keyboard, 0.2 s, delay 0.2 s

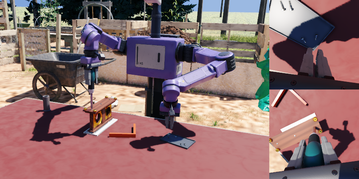R -202 320 1249, 0 100 0, -60 0 -80, 35. L 186 529 1224, 5 97 24, -97 0 23, 11. Base. Camera 593, 1 27 96, 100 -2 0

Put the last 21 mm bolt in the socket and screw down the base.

R> f3 w1 x10
